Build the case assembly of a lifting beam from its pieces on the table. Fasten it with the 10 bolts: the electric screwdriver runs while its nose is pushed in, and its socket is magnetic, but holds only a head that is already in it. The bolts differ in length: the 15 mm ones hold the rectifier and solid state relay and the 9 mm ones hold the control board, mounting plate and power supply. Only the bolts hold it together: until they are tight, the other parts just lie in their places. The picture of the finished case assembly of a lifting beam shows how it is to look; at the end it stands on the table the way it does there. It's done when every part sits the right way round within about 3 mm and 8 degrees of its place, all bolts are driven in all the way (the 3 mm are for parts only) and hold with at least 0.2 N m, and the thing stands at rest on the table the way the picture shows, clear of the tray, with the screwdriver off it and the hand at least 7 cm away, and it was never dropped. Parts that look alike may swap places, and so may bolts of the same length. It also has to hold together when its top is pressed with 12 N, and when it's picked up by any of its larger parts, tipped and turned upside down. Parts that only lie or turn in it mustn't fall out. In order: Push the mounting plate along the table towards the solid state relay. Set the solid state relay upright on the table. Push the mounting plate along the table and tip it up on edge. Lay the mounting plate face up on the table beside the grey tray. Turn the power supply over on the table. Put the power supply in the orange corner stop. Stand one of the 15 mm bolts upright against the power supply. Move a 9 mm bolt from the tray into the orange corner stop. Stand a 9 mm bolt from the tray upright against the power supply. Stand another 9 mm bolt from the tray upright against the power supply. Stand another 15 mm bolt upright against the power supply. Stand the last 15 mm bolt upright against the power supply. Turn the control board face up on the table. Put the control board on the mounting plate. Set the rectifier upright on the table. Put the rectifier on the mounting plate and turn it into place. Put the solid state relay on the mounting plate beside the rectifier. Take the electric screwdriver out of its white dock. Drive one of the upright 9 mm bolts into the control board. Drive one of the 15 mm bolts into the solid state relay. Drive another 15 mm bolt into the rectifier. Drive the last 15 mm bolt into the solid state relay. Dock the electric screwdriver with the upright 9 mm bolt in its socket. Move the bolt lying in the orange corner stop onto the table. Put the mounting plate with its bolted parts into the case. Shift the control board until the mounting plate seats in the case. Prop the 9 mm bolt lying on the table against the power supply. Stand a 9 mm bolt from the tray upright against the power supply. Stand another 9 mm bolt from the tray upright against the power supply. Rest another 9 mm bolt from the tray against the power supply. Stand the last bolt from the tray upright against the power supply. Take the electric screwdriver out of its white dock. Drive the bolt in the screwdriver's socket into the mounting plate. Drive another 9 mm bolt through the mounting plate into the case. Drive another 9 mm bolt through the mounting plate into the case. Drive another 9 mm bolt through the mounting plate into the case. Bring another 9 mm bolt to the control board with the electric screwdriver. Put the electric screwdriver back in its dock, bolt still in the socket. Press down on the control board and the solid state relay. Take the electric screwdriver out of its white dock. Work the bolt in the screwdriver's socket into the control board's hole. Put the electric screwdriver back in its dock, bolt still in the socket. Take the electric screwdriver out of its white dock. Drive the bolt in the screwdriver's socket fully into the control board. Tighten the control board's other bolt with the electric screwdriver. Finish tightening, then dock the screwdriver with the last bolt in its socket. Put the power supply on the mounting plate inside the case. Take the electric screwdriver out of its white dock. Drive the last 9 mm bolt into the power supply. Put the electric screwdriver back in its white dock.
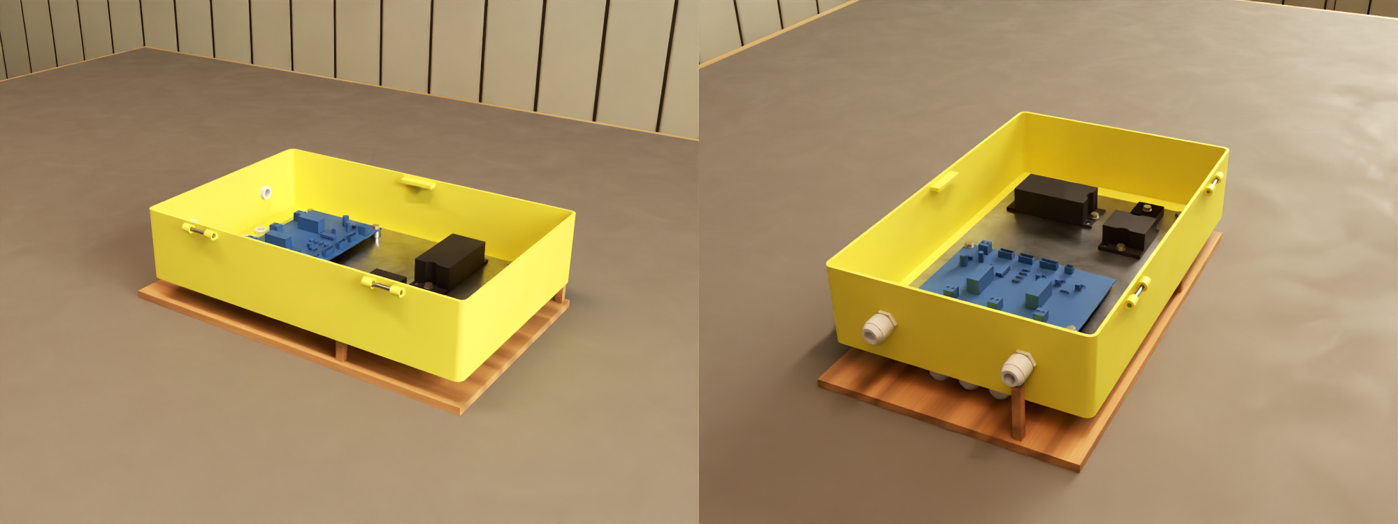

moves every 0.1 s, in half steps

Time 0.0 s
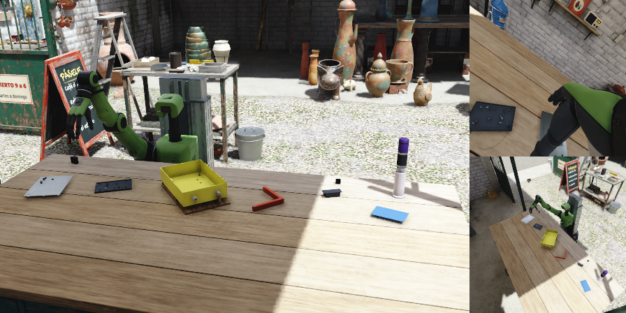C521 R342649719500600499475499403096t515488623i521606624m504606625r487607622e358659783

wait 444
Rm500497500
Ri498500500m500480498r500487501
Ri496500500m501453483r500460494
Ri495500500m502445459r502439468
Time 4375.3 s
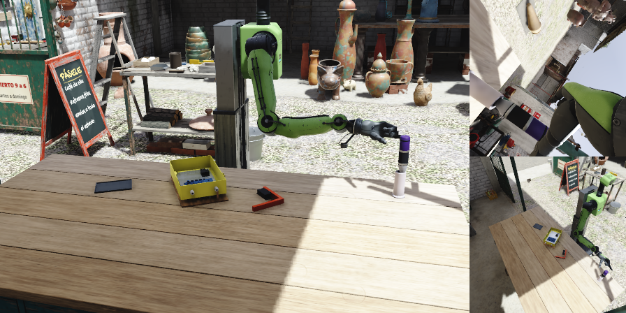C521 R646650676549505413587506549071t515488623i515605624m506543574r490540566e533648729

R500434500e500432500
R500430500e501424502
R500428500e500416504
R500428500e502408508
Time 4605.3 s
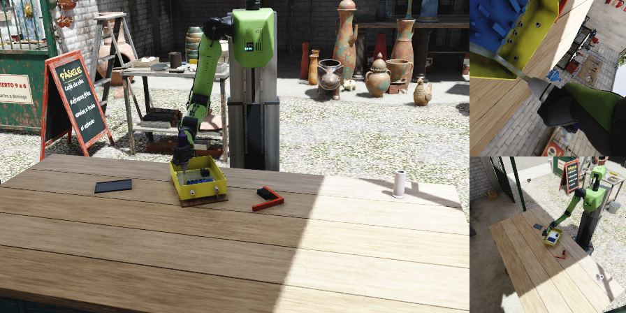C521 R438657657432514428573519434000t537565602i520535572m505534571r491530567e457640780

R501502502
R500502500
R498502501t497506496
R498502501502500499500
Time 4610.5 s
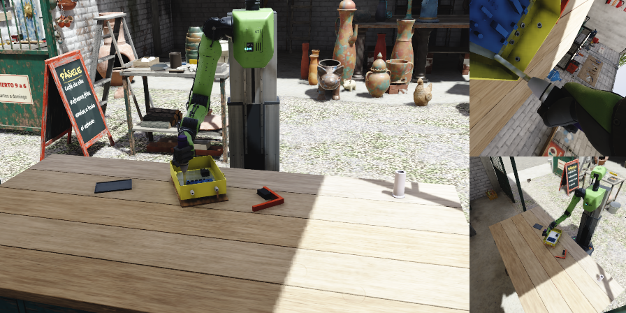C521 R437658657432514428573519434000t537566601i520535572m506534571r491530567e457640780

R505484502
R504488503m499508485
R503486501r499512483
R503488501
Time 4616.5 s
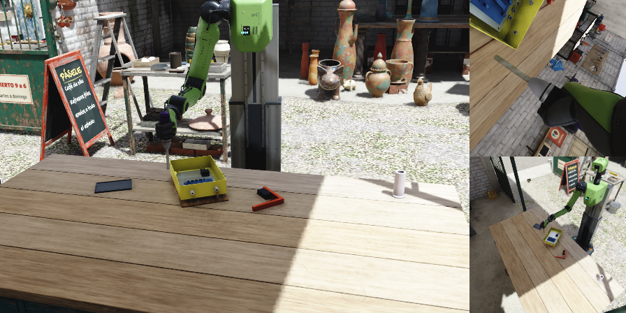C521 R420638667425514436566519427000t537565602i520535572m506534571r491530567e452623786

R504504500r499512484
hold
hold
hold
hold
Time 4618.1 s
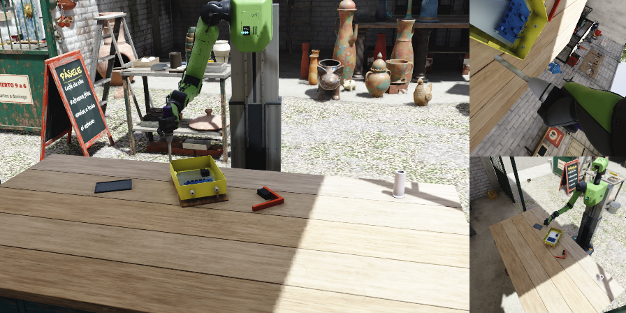C521 R421637687427514433569519430000t537565602i520535572m505534571r491530567e446624805

R514510595502488499500
R516522585502488499500
R514538567501490497500
R509550542501494497500
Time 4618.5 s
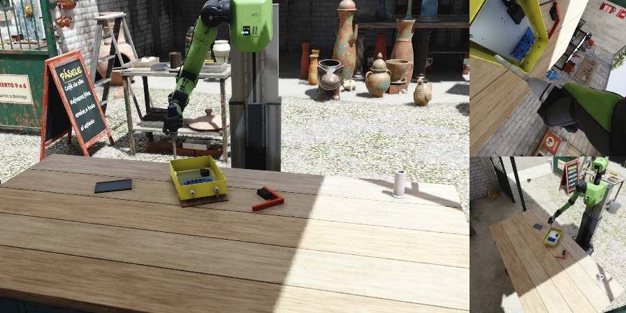C521 R424643702433514427574518435000t537565602i520535572m505534571r491530567e441620823

R505552520
R503546507
R501534502
R502524504502500499500
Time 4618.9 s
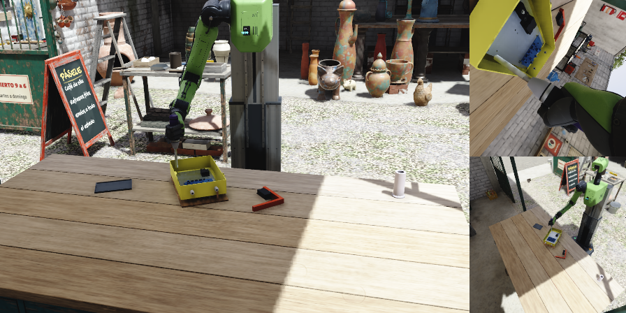C521 R424652703433514427574518435000t537565602i520535572m505534571r491530567e445622824

R500516504
R500512504
R502506504502500499500
hold
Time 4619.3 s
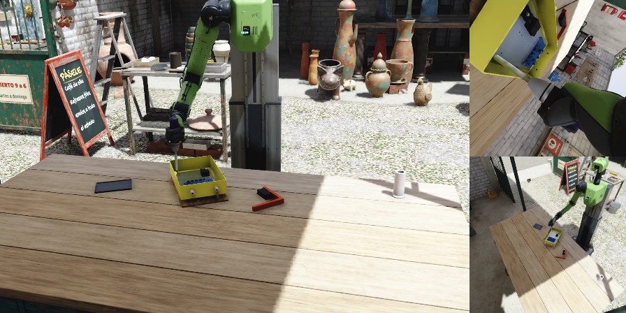C521 R424655703433514428574519435000t537565602i520535572m505534571r491530567e446622823

R502498504
hold
hold
Rr498512483
hold
hold
hold
hold
hold
hold
Rr499512484
hold
hold
hold
hold
hold
hold
Rt498507495
hold
hold
Rr499512483
hold
hold
Rt497506497
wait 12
Rr500512484
hold
hold
hold
hold
Rr499512483
hold
hold
hold
hold
Ri503510481
R504502503r498512484
R504504503
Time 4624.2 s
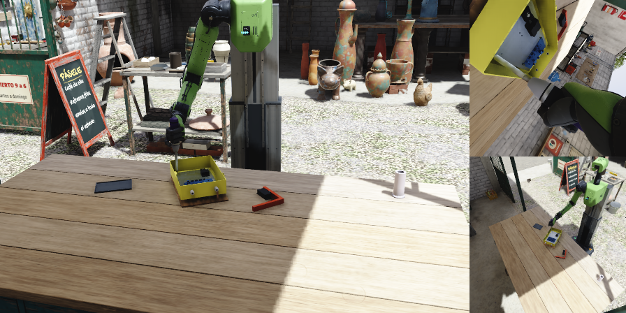C521 R425655703432514428574519435000t537565602i520535572m505534571r491530567e446622823

hold
hold
R502500504
R502504504
R502506504
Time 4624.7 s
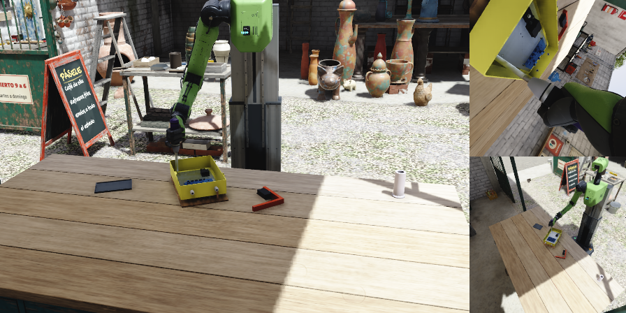C521 R425656703432514428574519435000t537565602i520535572m505534571r491530567e447623823

R501504502
hold
hold
hold
Ri502510482
R502498504
hold
Rr499512483
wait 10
R504498503
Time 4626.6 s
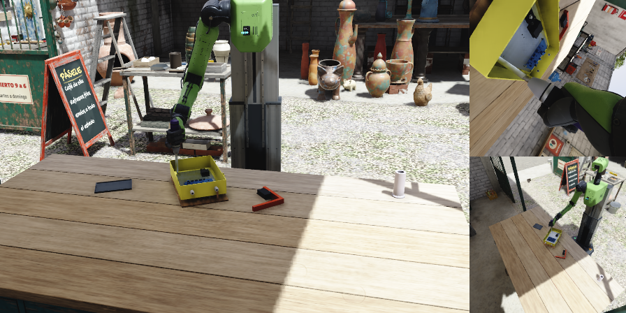C521 R425657703432514428573519435000t537565602i520535572m505534571r491530567e447623823

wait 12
Rr500512484
hold
hold
R501500502
R501502502
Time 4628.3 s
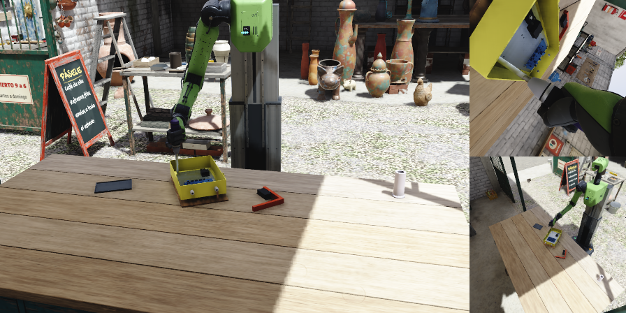C521 R425657703432514428573519435000t537565602i520535572m505534571r492530567e448623823

R501502502501500497500r499512484
R498502501
R498504501
R497506499
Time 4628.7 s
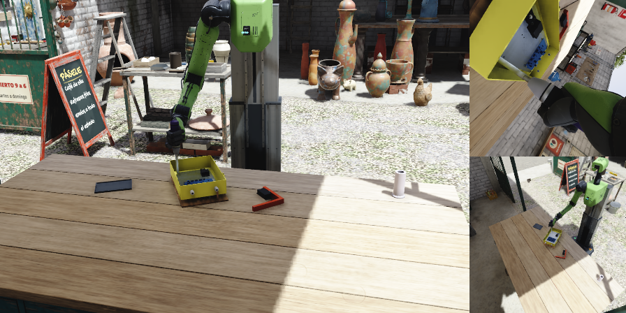C521 R425658703432515428573518434000t537565602i520535572m505534571r492530567e448623822

hold
R499508498r498512483
R499508498
hold
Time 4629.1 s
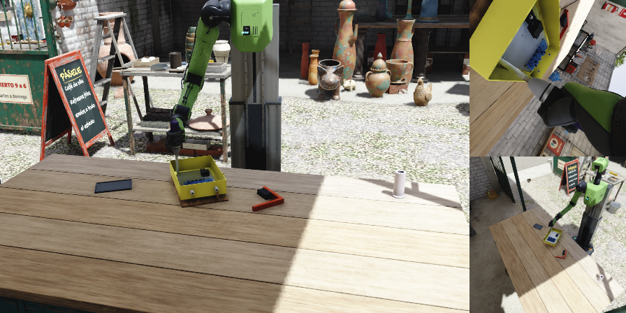C521 R425658703432515428573518434000t537565602i520535572m505534571r491530567e448623822

hold
R498508496500500500500i502510481
R498510496
R498510496t496507496
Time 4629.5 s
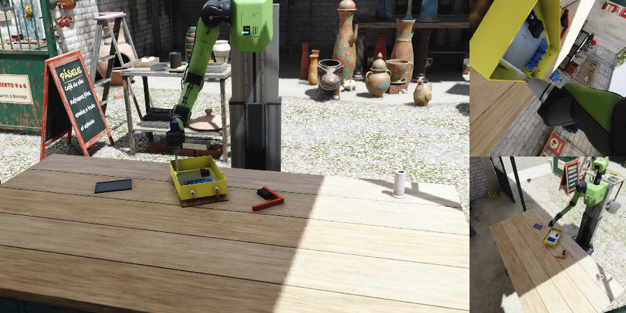C521 R424659703432515428573518434000t537565602i519535572m505534571r491530567e448623822

R498510496
R497510495r499512484
hold
hold
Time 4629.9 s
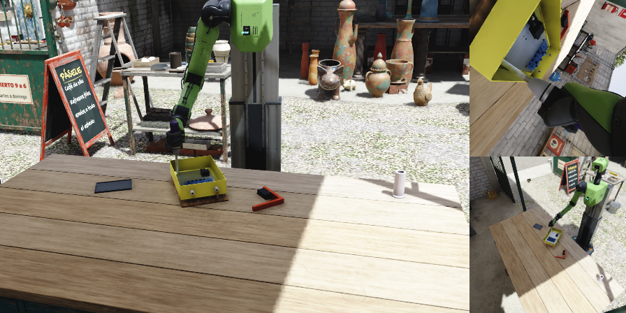C521 R424659703432515428573518434000t536565602i519535572m505534571r491530567e448623822

R498510492
hold
hold
Rr500512483
hold
Rt498507496
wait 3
Rm501508485
Rr499512483
R500504496
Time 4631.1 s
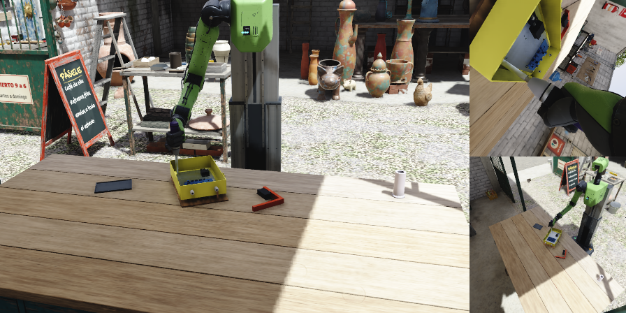C521 R424659703432515429573518434000t536565602i519535572m506534571r491530567e448623822

R501500497
R502498499
R503498501500498500500i503510482
R504498500
